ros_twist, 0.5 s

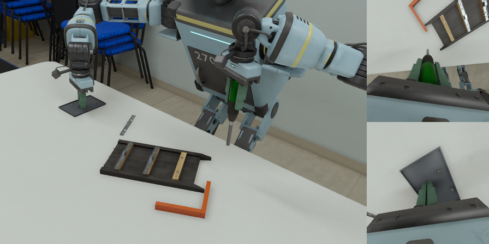R 464 -343 775, 0 0 -100, -26 -97 1, 1. L 431 269 1012, 0 0 -100, -33 -94 0, 31. Base. Camera 1243 707 1461, -70 -51 -50, -63 77 8

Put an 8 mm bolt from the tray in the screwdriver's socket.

right_twist: {linear: {x: 0.000, y: 0.000, z: 0.010}, angular: {x: 0.00, y: 0.00, z: 0.00}}
right_gripper: {position: 0.000}
left_twist: {linear: {x: 0.000, y: 0.000, z: 0.000}, angular: {x: 0.00, y: 0.00, z: 0.00}}
left_gripper: {position: 0.000}
cmd_vel: {linear: {x: 0.000, y: 0.000}, angular: {z: 0.000}}
